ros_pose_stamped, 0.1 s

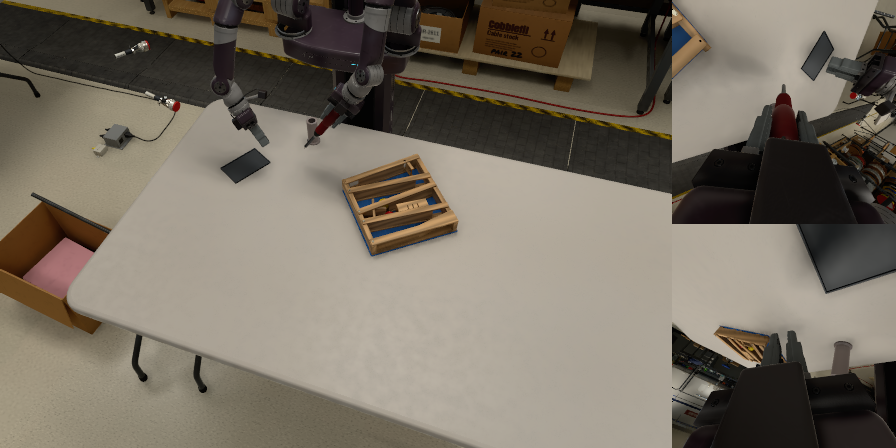R 448 -163 135, 13 55 -82, -76 -48 -44, 12. L 391 54 234, 2 -55 -83, -8 -83 55, 34. Base. Camera 1620 533 1372, -58 -23 -78, -32 95 -4
right_pose: {position: {x: 0.4477, y: -0.1629, z: 0.1350}, orientation: {x: -0.857, y: 0.420, z: 0.066, w: 0.290}}
right_gripper: {position: 0.0118}
left_pose: {position: {x: 0.3910, y: 0.0538, z: 0.2343}, orientation: {x: 0.957, y: -0.035, z: 0.023, w: 0.288}}
left_gripper: {position: 0.0341}
base: {forward: 0.0000, left: 0.0000, turn_left: 0.000}

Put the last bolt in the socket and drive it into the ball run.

right_pose: {position: {x: 0.4429, y: -0.2147, z: 0.1480}, orientation: {x: -0.916, y: 0.341, z: 0.057, w: 0.204}}
left_pose: {position: {x: 0.4099, y: 0.0754, z: 0.2396}, orientation: {x: 0.981, y: -0.069, z: -0.012, w: 0.183}}
left_gripper: {position: 0.0246}
base: {forward: 0.0000, left: 0.0001, turn_left: 0.000}
